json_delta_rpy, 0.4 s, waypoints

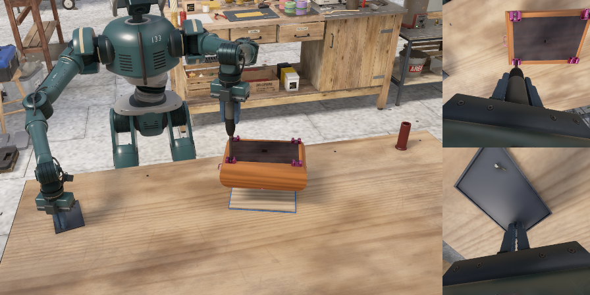R 583 -329 17, 0 0 -100, 27 96 0, 6. L 591 250 348, 1 0 -100, 54 84 0, 32. Base. Camera 1783 12 994, -84 15 -53, 19 98 -3

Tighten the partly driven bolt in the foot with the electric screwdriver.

{"right": {"position": {"x": 0.6, "y": 0.2, "z": -1.0}, "rotation": {"roll": 0.0, "pitch": 0.2, "yaw": 0.0}, "grip": 0.00}, "left": {"position": {"x": 0.7, "y": 0.9, "z": -8.0}, "rotation": {"roll": 0.2, "pitch": 0.5, "yaw": 0.1}, "grip": 0.00}, "base": {"forward": 0.0, "left": 0.2, "turn_left": 0.0}}
